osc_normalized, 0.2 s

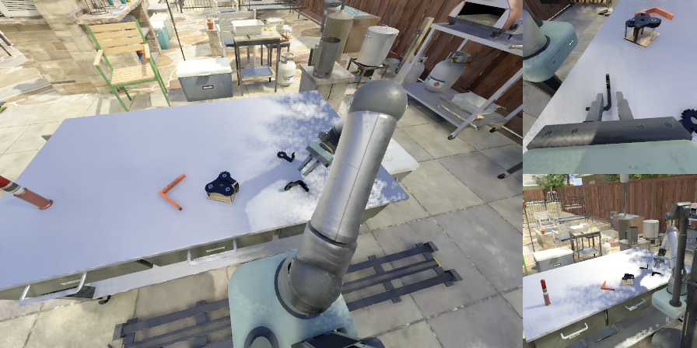R 420 -149 79, -28 75 -60, 94 34 -1, 23. Base. Head -13 52. Camera 6 133 651, 60 -14 -78, -23 -97 0

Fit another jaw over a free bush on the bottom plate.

[-0.016, 0.016, -0.123, 0.000, 0.000, 0.000, 0.57, 0.000, 0.000, 0.000, 0.000, 0.000]
